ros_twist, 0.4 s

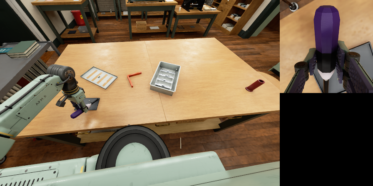R 525 295 826, -16 9 -98, 51 86 0, 30. Base. Head -8 54. Camera 228 -10 1334, 58 -8 -81, -14 -99 0

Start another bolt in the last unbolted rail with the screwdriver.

twist: {linear: {x: 0.003, y: -0.004, z: 0.001}, angular: {x: 0.01, y: 0.01, z: 0.02}}
gripper: {position: 0.000}
cmd_vel: {linear: {x: 0.000, y: 0.000}, angular: {z: 0.000}}
head: {pan: 0.00, tilt: 0.00}
